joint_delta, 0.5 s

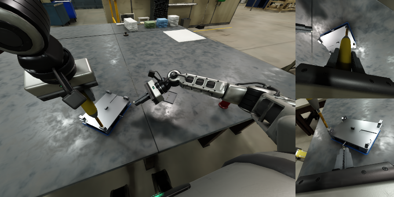R joints 50 49 -65 94 -58 53 -72, 443 -77 83, -1 88 -47, 100 1 -1, 2. L joints 129 30 -110 124 102 -76 98, 372 90 236, 29 5 -95, -18 98 0, 34. Torso joints 348. Base. Head -18 47. Camera 116 -25 461, 65 -21 -73, -31 -95 0

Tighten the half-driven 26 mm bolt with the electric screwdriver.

R500500500500500500500498 L494499496504491505507466 B500500500 E500500
